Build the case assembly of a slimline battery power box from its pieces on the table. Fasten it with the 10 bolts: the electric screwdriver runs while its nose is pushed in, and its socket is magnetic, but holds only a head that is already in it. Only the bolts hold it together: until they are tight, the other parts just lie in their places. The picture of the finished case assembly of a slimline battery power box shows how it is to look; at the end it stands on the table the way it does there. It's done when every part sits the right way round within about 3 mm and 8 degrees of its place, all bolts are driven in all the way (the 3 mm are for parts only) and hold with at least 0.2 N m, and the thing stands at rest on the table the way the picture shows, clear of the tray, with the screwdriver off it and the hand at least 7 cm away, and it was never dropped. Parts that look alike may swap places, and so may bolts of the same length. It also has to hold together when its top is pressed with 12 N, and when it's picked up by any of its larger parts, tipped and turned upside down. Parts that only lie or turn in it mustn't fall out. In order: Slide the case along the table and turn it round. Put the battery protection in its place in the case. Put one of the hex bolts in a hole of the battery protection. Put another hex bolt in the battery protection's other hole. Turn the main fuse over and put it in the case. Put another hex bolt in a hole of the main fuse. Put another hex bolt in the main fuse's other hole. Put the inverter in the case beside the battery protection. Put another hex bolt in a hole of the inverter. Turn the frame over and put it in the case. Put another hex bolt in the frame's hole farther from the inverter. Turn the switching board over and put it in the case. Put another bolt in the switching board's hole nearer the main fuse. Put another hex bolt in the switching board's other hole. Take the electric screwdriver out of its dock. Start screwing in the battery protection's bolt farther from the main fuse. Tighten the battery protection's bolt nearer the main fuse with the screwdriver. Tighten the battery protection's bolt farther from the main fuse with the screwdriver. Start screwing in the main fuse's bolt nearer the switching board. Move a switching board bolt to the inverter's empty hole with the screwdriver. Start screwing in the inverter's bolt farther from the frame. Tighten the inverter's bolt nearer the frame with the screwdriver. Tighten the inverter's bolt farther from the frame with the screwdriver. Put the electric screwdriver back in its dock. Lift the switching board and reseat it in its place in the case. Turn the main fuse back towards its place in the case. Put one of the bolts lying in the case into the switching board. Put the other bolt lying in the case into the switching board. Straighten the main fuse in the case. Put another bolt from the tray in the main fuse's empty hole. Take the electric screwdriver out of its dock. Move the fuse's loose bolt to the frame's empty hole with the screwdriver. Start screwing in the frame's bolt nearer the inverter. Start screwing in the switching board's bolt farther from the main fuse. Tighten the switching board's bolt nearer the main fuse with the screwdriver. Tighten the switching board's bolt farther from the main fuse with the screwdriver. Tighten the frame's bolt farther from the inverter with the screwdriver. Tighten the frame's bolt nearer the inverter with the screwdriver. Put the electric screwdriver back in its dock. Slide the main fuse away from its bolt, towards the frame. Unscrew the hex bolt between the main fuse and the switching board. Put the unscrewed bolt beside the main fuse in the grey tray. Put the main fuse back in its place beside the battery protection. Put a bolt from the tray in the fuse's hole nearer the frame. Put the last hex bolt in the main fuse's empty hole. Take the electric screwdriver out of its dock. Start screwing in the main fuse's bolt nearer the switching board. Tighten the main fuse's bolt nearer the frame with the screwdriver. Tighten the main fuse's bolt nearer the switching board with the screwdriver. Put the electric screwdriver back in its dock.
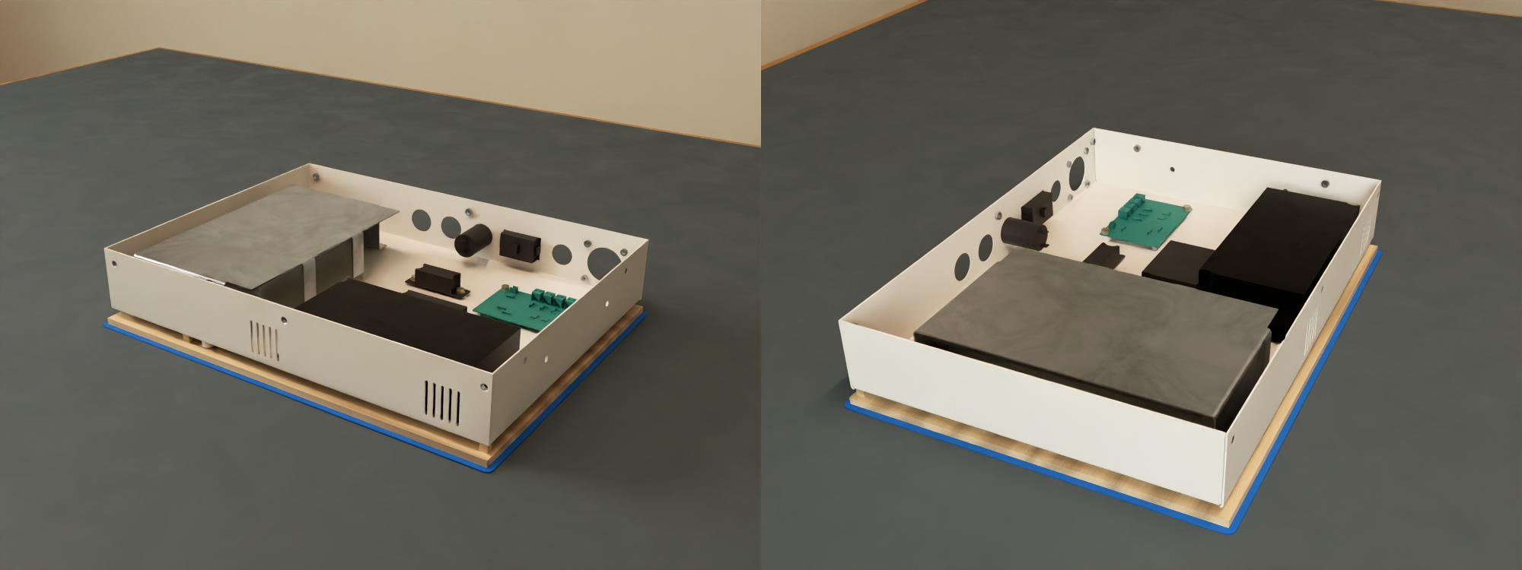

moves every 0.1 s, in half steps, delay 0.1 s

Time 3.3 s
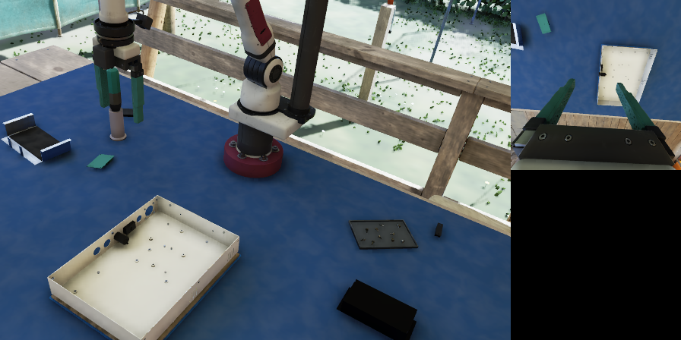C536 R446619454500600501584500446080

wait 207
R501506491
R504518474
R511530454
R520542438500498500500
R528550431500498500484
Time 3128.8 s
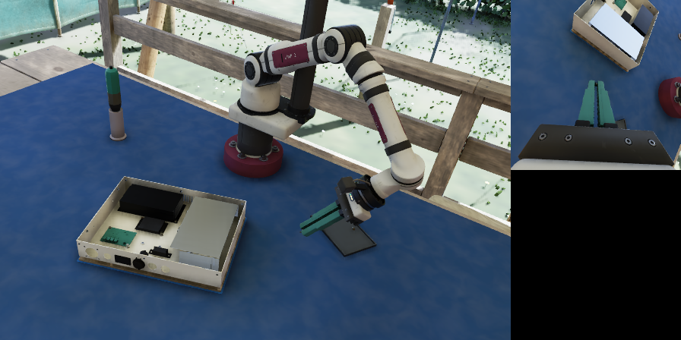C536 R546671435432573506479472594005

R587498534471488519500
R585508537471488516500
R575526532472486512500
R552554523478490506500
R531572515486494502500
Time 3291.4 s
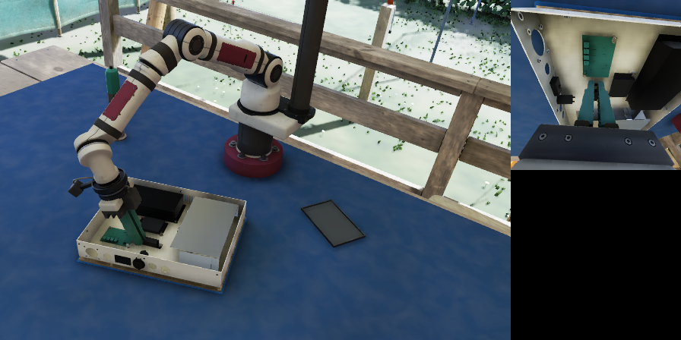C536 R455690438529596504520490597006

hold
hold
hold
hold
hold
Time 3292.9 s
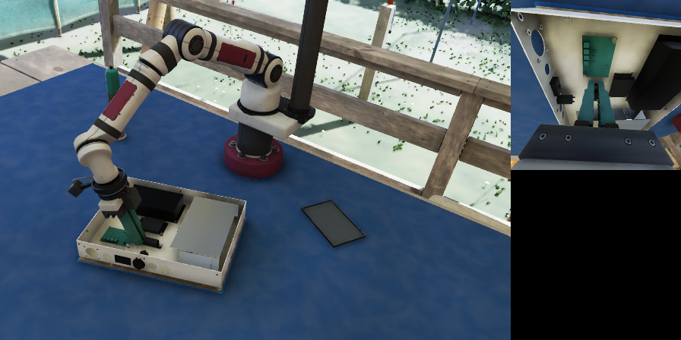C536 R455690438529596504520490597006

hold
R497504500
hold
R497504500
hold
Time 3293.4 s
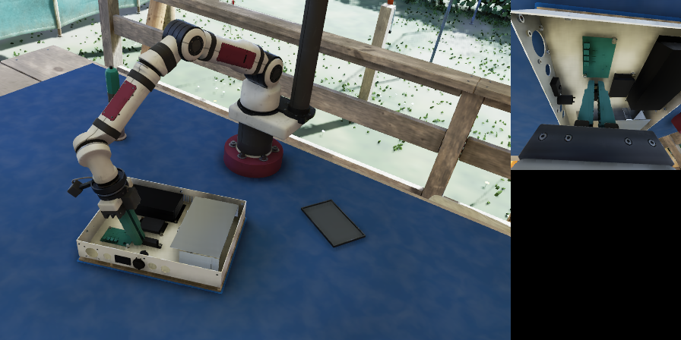C536 R455690438529596504520490597006

hold
hold
hold
hold
hold
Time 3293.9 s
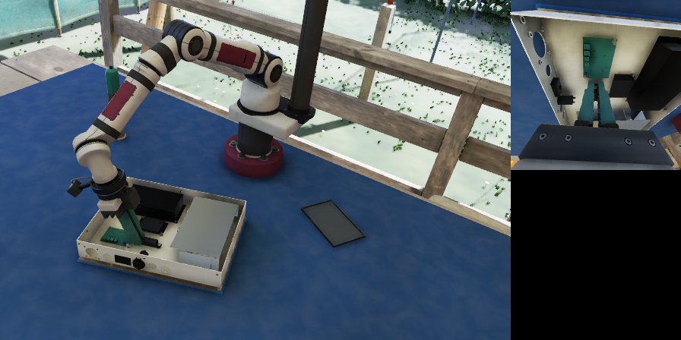C536 R455690438529596504520490597006

hold
R503504500
hold
R503504500
hold
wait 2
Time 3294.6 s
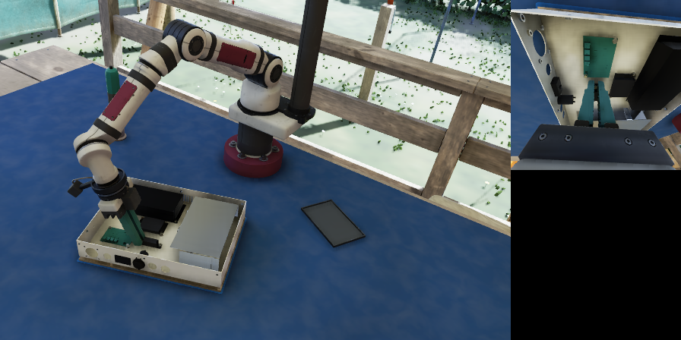C536 R455690437529596504520490597006

hold
hold
hold
hold
R503504500
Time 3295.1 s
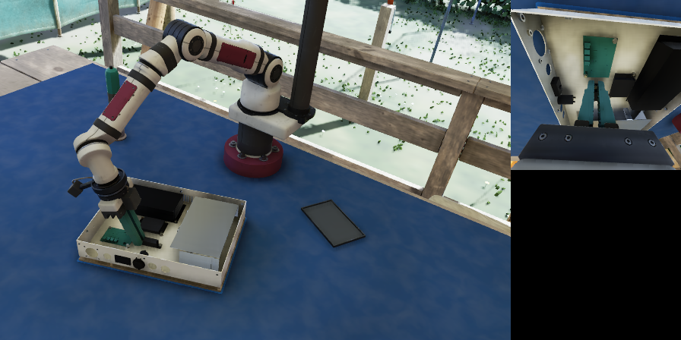C536 R455690437529596504520490597006

R504504501
hold
hold
hold
hold
hold
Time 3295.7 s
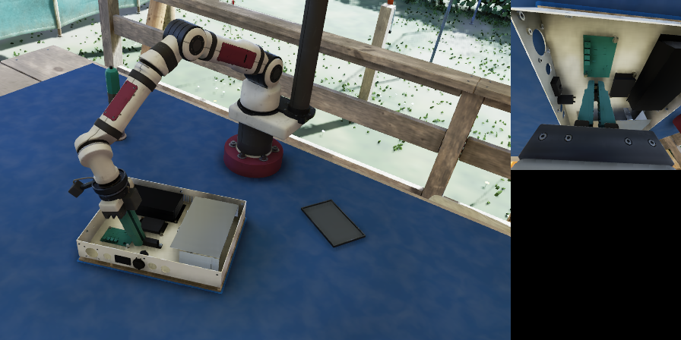C536 R455690437529596503520490597006

hold
hold
hold
hold
R500502500
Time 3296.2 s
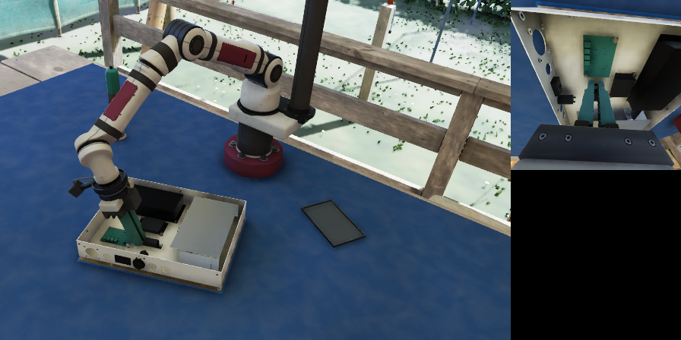C536 R455690437529596503520490597006

hold
R500500500
hold
R500500500500500500514
R500500500500500500504
hold
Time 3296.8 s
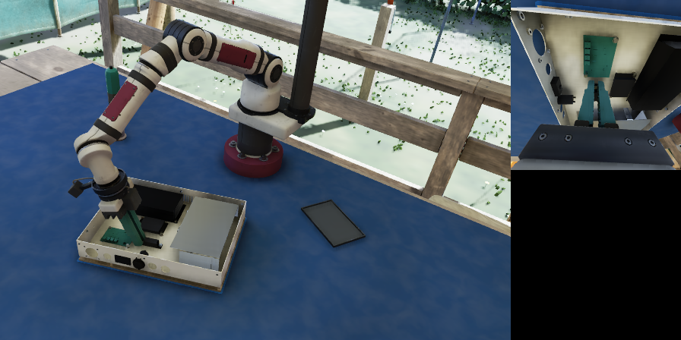C536 R455690437529596504520490597006

hold
hold
hold
hold
hold
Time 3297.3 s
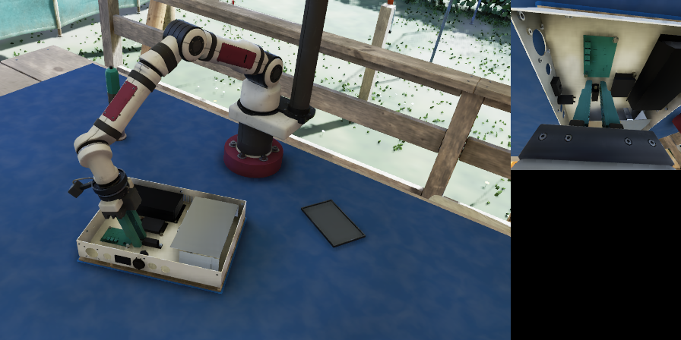C536 R455690437529596504520490597010

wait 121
R496488499
R491472499
R490460497
R491456499500500500524
R496462499
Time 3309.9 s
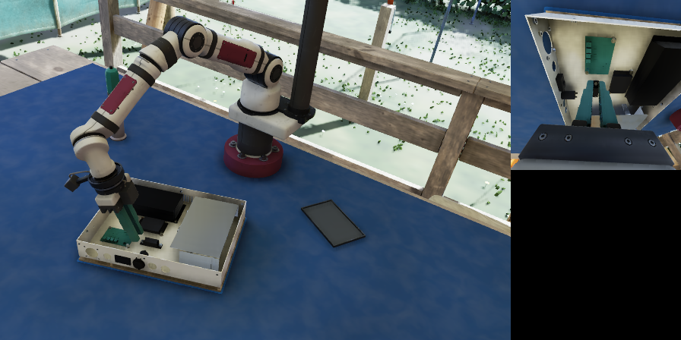C536 R454685437529596504520490597010

R497470500
R497484500
hold
hold
R502500501
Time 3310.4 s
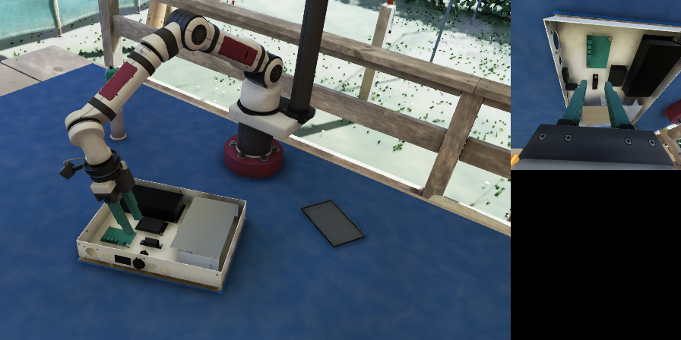C536 R453678437529596504520490597034

hold
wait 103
R495490504503506500500
R490480510506514502500
R480478520512530504500
R472482532519544504512
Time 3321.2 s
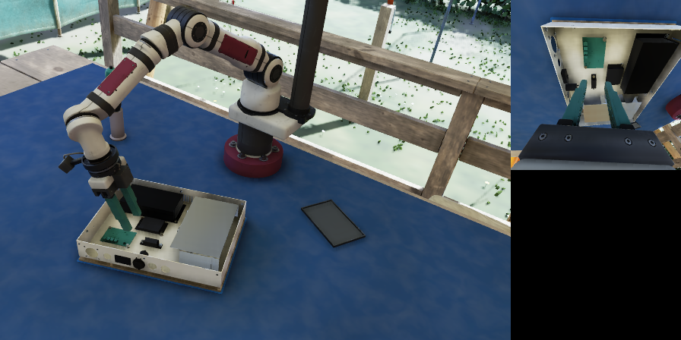C536 R451675439528596504528487595034

R470486538522552506500
R471488540524556508532
R469488542526558509500
R469488542526558509520
R472486542525558510500
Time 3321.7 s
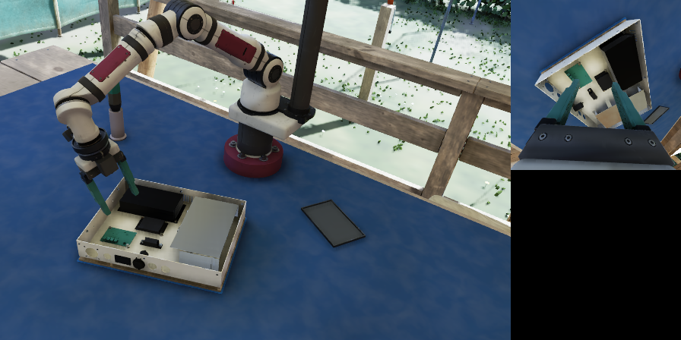C536 R443671449525596511572474565068

R473486544525556510500
R474486546523556512500
R473486544523556512500
R473484544523558512500
R474484543522558514500
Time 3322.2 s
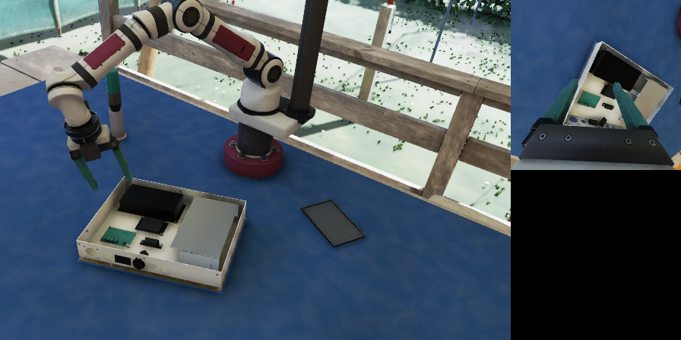C536 R436668461523596518596475512068

R475484544521558515500
R474484546521556515500
R476484547522556514500
R478484544523556516500
R478482544521556518500
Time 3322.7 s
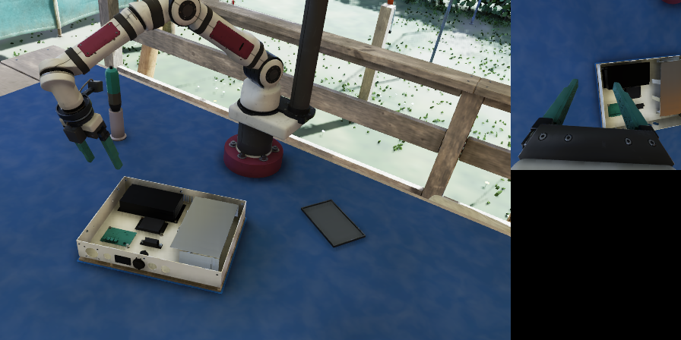C536 R429663473521595525590492456068

R480482545521556518500
R480482548521556518500
R481484546521556518500
R483486544520556520500
R484488545519556521500
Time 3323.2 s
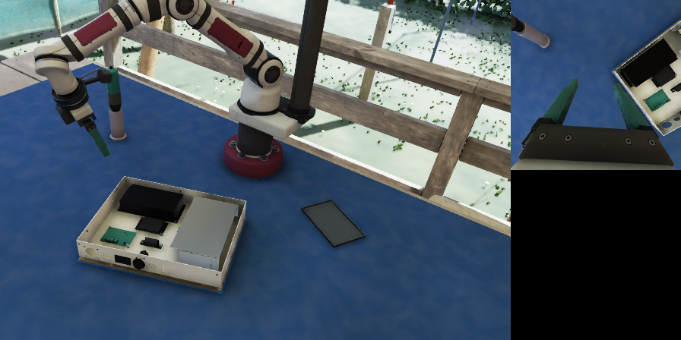C536 R424658485519593532554517417068

R484492545521556522500
R484492545521556522500
R486492547521554522500
R488494548521554522500
R489494546520554524500
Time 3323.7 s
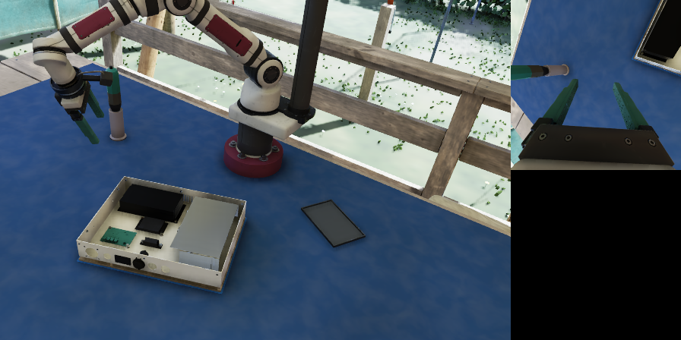C536 R419656498518590539500539408068

R489492546521554525500
R489490546521554525500
R489490546520554527500
R490490547520552527500
R490490547520552527500
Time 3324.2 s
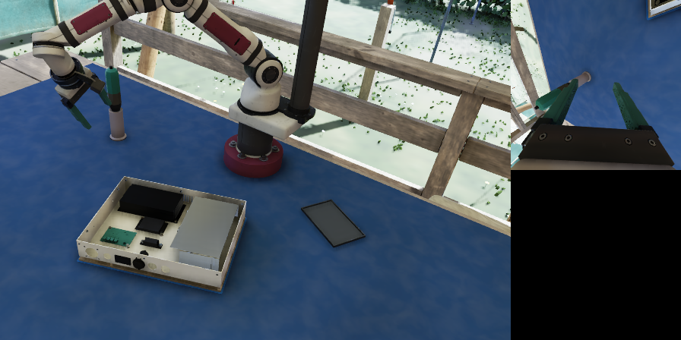C536 R416654510518587546446548430068

R490490547522552528500
R492488549520552530500
R495488548520550530500
R496488546522550531500
R496488546522550531500
